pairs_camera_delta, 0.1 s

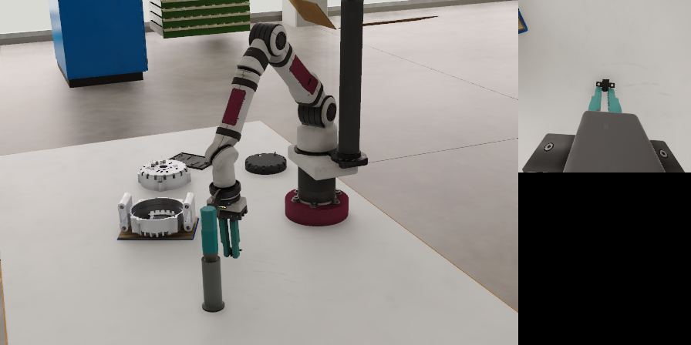R -63 181 1623, 7 90 44, 92 11 -37, 11. Camera 1561, -2 -93 -36

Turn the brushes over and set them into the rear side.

position x=-1 y=-2 z=-1 rotation rx=-4.9 ry=-7.0 rz=-1.0 grip=-4
